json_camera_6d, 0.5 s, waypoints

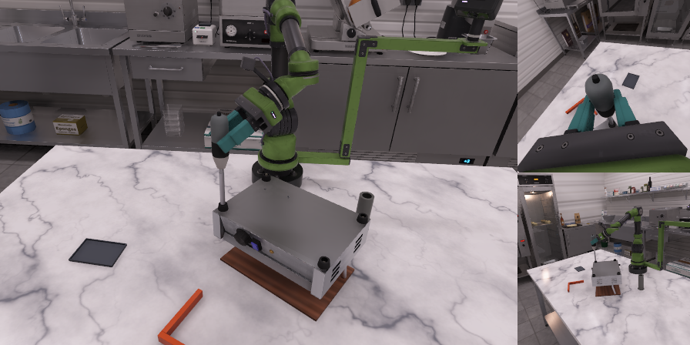R -76 -66 727, -77 64 -5, -45 -49 75, 36. Camera 666, 2 -85 -53
{"arm": {"position": [-0.076, -0.066, 0.727], "rotation": [-0.454, -0.599, -0.660, -0.449, -0.486, 0.750], "gripper": 0.036}}

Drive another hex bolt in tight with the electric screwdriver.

{"arm": {"position": [-0.080, -0.064, 0.724], "rotation": [-0.452, -0.601, -0.659, -0.450, -0.485, 0.750], "gripper": 0.000}}
